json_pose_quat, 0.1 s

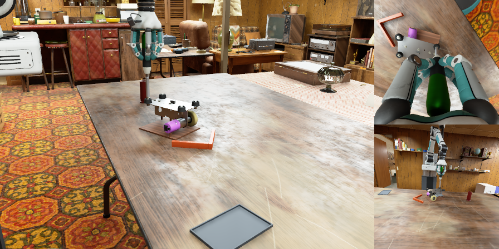R 507 156 267, -3 -1 -100, 18 98 -1, 26, tips 0 -19 146, 20 -6 146, 13 18 146, -12 17 146, -18 -6 146. Base. Camera 171 -961 437, 38 86 -35, 92 -40 0
{"arm": {"position": [0.507, 0.156, 0.267], "rotation": [0.012, -0.091, -0.996, 0.006], "gripper": 0.026, "thumb": [0.000, -0.019, 0.146], "index": [0.020, -0.006, 0.146], "middle": [0.013, 0.018, 0.146], "ring": [-0.012, 0.017, 0.146], "little": [-0.018, -0.006, 0.146]}, "base": [0.000, 0.000, 0.000]}

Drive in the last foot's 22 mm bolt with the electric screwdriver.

{"arm": {"position": [0.507, 0.156, 0.266], "gripper": 0.011, "thumb": [0.000, -0.004, 0.137], "index": [-0.002, 0.004, 0.132], "middle": [0.001, -0.003, 0.131], "ring": [0.002, -0.002, 0.132], "little": [0.004, 0.003, 0.132]}}
